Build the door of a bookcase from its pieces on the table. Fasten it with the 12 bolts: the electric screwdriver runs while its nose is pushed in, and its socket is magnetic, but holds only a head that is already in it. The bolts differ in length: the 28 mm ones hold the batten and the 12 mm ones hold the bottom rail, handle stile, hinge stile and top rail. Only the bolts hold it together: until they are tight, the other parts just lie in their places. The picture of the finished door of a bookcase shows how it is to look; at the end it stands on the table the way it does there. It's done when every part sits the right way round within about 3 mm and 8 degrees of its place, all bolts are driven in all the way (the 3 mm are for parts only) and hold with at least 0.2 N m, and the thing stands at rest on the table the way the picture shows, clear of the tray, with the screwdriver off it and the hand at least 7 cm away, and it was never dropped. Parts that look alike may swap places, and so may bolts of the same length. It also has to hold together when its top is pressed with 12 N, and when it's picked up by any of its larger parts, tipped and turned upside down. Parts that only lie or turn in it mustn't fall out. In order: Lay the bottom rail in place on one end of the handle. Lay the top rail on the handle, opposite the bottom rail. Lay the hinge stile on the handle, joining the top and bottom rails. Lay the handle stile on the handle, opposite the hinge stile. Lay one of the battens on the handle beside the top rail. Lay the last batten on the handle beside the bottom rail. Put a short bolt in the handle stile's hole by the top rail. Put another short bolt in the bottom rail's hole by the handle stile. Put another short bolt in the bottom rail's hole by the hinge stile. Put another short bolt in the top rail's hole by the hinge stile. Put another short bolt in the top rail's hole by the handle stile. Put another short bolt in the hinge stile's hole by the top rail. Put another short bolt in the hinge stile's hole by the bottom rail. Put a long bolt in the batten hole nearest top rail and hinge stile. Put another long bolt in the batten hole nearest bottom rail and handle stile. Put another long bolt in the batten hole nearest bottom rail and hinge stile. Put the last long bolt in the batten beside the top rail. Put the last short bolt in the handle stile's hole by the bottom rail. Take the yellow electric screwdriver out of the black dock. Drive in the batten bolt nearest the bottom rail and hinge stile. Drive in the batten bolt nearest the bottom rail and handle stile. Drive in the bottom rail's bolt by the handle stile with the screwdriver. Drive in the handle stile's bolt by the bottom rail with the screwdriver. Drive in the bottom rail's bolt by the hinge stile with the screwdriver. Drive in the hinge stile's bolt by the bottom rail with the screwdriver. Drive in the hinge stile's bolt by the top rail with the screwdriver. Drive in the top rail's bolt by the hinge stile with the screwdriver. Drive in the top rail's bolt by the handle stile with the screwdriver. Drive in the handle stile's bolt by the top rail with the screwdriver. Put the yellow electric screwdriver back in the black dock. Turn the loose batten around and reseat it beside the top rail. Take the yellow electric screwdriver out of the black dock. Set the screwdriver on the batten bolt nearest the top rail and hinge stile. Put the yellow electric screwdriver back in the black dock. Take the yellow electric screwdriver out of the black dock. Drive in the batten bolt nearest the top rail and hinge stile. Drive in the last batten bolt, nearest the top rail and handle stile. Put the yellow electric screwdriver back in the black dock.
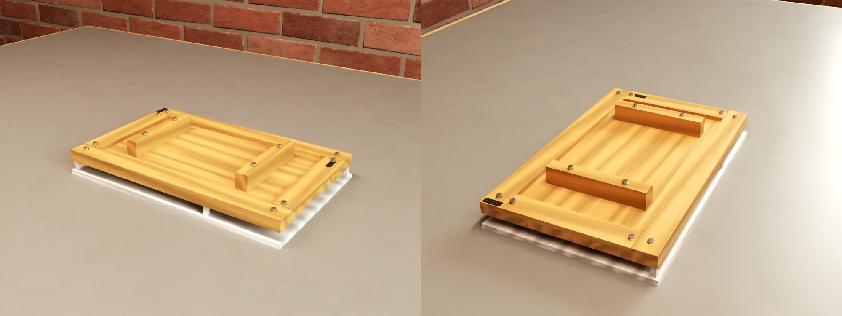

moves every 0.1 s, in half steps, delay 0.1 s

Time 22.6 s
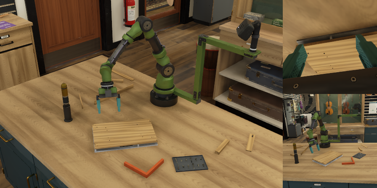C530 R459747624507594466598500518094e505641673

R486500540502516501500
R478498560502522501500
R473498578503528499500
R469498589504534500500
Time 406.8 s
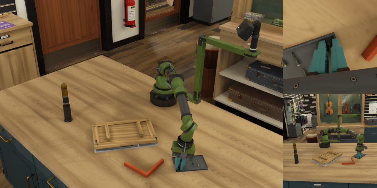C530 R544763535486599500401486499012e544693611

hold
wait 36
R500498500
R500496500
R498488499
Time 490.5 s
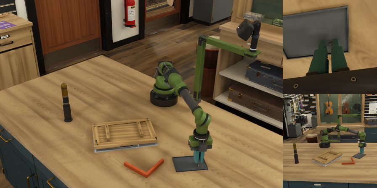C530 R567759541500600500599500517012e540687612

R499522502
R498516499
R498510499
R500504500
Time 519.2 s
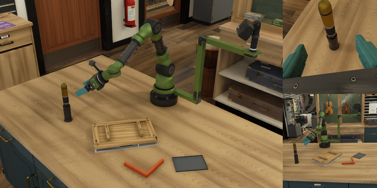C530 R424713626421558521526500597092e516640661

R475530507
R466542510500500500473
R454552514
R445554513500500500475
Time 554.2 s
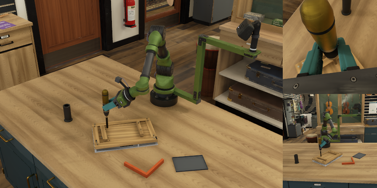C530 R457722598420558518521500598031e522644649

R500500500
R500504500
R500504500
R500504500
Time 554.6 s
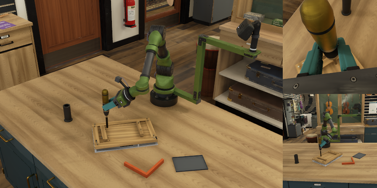C530 R457722598420558518522500598031e522644649

hold
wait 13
R501498498
R501494498
hold
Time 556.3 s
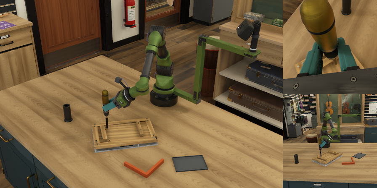C530 R457722598420558518522500598031e522644649

hold
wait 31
R502496501
R502494501
R500498500
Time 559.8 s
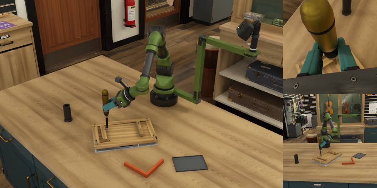C530 R457721598420558518522500598031e522644649

R500502500
R500504500
hold
R500502500
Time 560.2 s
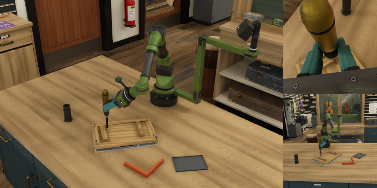C530 R458722598420558518522500598031e522644649

hold
hold
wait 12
R500496500
R500494500
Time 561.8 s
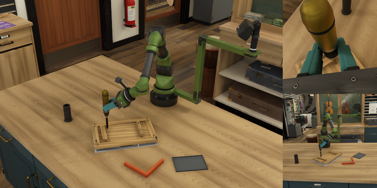C530 R457722598420558518522500598031e522644649

hold
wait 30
R500498500
R500494500
hold
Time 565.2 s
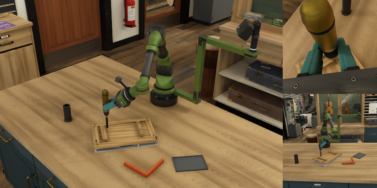C530 R457722598420558518521499598031e522644649

R500498500
R500502500
R500504500
R502504501
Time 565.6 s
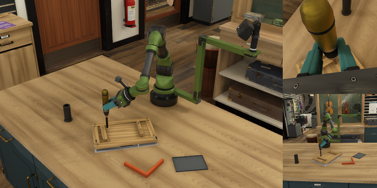C530 R457721598420558518522500598031e522644649

hold
hold
R500500500
hold
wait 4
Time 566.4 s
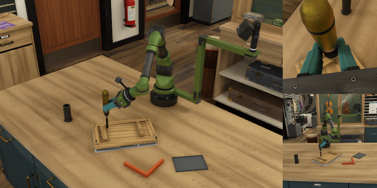C530 R458722598420558518522500598031e522644649

hold
hold
hold
hold
hold
hold
hold
R500496500
hold
R500496500
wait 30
R500498496504500501500
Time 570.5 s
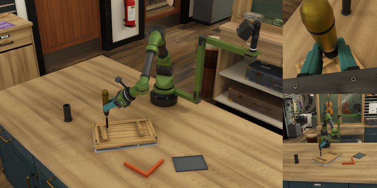C530 R457722598420558518522500598031e522644649

R497496486513500499500
R496494477521500496500
R496494473524500494500
R496498473523500496500
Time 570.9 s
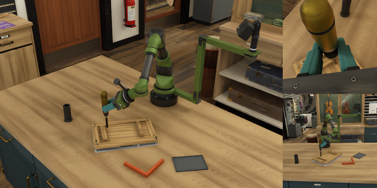C530 R457721595421557524522488597031e521647645

R495500474523500496500
R494502476523498496500
R493504474523498496500
R493506474523500496500
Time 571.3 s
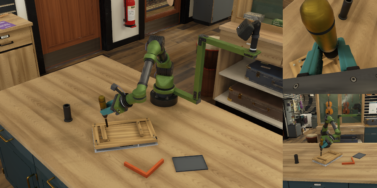C530 R456721589423555534520471593031e520653637

R494508476523500496500
R497508480519500497500
R498502488510500497500
R498496495
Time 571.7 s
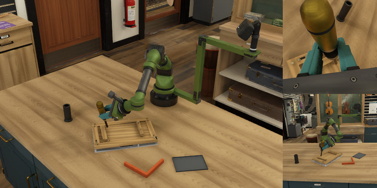C530 R455723584425551542520456588031e520662628

R499494497
hold
R501496498
R499494497
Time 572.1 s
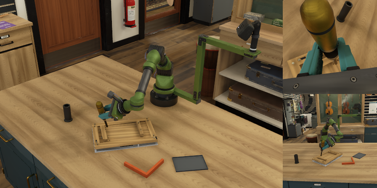C530 R454723584425551542519456588031e520662628

R499494497
R499494497
R500490496
R500488500497500501500
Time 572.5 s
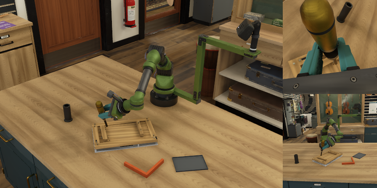C530 R454721583425551542519456588031e520662628

R504488512488500504500
R507488525481500505500
R507486531477500504500
R505488530477500504500
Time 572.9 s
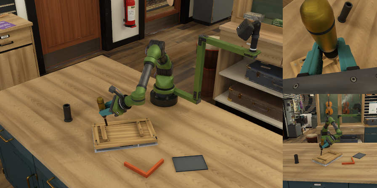C530 R455719587424554536520466592031e520657632

R506490528476500506500
R506492528476502506500
R506494528476502506500
R507496526479500504500
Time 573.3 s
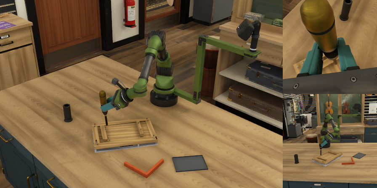C530 R456717593422557527521484596031e522649642

R507496525479500504500
R504496521481500505500
R502498512
hold
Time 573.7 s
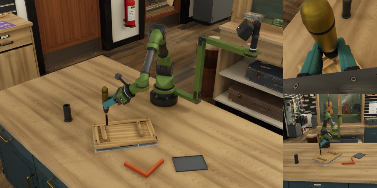C530 R457717598420557518521499598031e523643650

R502500501500500500500
hold
hold
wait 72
R510498502
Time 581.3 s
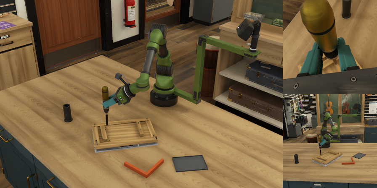C530 R458717598420557518521499598031e524643651

R523496507500502500500
R547496512
R566496518500502500500
R584498523500504500500
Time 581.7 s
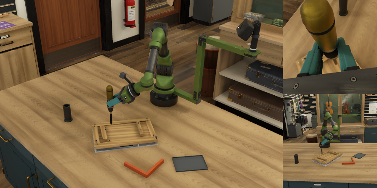C530 R465717600420557518522499598031e525642652

R595496527
R597496528500504500500
R591498526500504500500
R577498522500504500500
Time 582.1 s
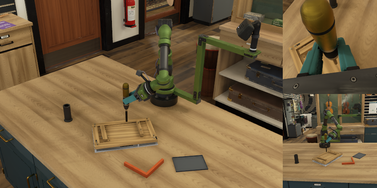C530 R484716606421557520524500597031e532639657

R562496518502504501500
R535496510
hold
hold
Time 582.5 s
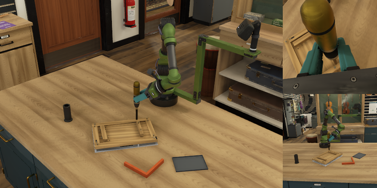C530 R495716609421557522526499597031e535638659

hold
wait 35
R503500499
R505500498
R507500492
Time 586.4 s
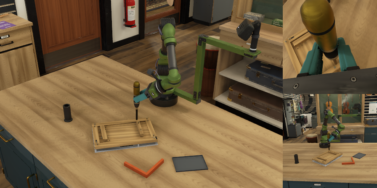C530 R495716608421557522526499596031e535638659

R509502488
R511502489
R509502493
R506502496
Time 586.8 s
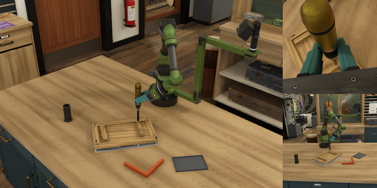C530 R497716606421557522526499596031e535639657

hold
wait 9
R500500500
R500504500
R500506500
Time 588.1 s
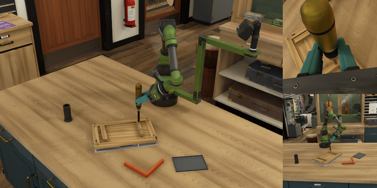C530 R498717606421557522526499596031e535639657

R500506500
R500506500
R502506501
R502508501
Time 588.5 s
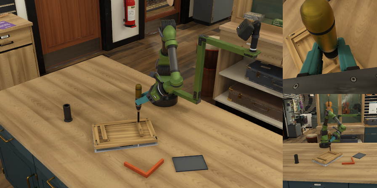C530 R497718606421557522526499596031e535639656

R502510501
R500510500
hold
R499508502
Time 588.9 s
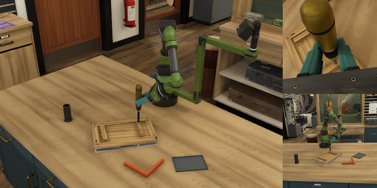C530 R498719606420556522526499597031e535640655

hold
hold
hold
hold
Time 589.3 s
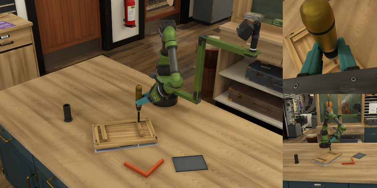C530 R498719606421557522526499597031e535640655

hold
hold
hold
hold
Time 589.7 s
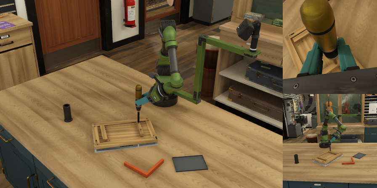C530 R498719606421556522526499596031e535640655

hold
hold
R500504500498500499500
hold
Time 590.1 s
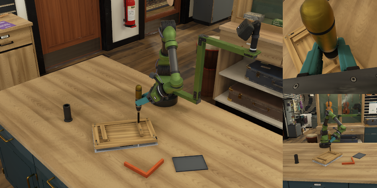C530 R498719606421557522526499596031e535640655

hold
hold
hold
hold
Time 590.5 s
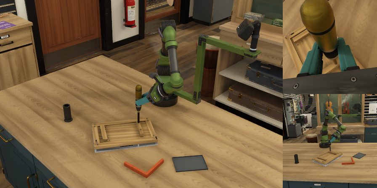C530 R498719606421557522526499596031e535640655

hold
hold
R499506502
hold
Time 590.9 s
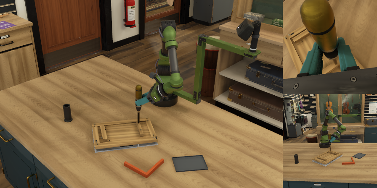C530 R498719606421557522526499596031e535640655

R498508499
hold
R500506500
hold
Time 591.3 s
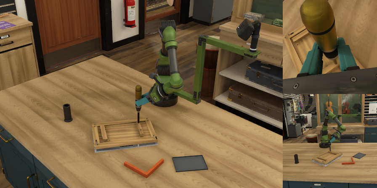C530 R497720606421557522526499596031e535640655

R500506500
hold
hold
hold
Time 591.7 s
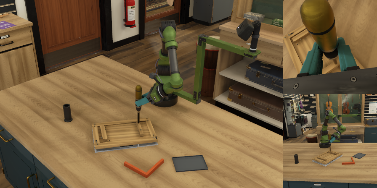C530 R498720606421557522526499596031e535640655

hold
hold
R498506499
hold
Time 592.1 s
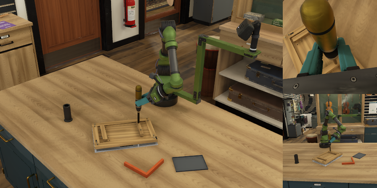C530 R498720606421557522526499596031e535640655

hold
R500506500
hold
Re491502496
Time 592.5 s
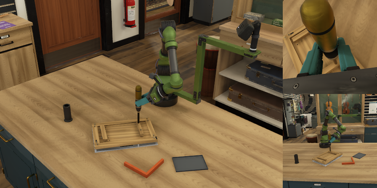C530 R497720606421557522526499596031e535640655

hold
hold
R498506499
hold
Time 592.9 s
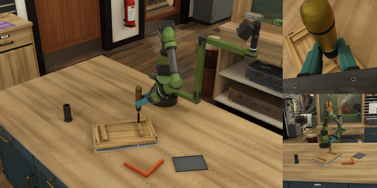C530 R498720606421557522526499596031e534640654

hold
R499506502
hold
hold
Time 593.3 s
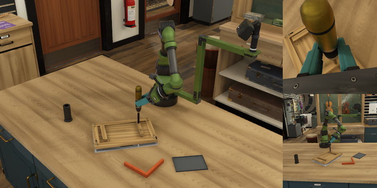C530 R497720606421557522526499597031e534640654

R498506499
hold
hold
hold
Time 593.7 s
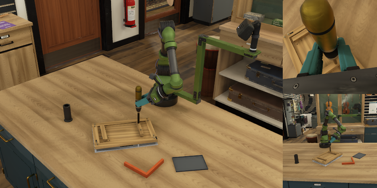C530 R497721606421557522526499597031e534640654

R500506500
hold
hold
hold
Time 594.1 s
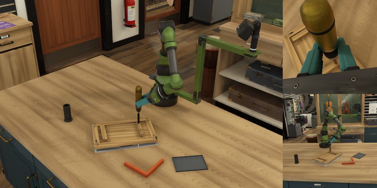C530 R498721606421557522526499596031e534640654

hold
R500506500
hold
R498506499
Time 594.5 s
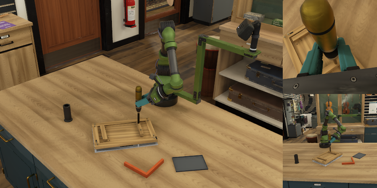C530 R498721606421557522526499596031e534640654

hold
hold
R500506500
hold
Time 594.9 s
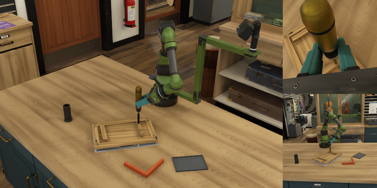C530 R497721606421557522526499596031e534640654

hold
hold
R498506499
hold
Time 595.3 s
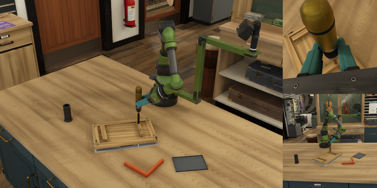C530 R498721606420557521525499597031e534640654

hold
R500506500
hold
hold
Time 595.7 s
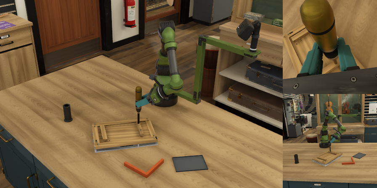C530 R498721606421557522526499596031e534640654

hold
hold
hold
hold
hold
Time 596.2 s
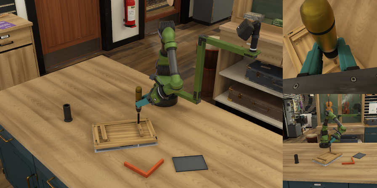C530 R498721606421557522526499596031e534640654

hold
hold
hold
hold
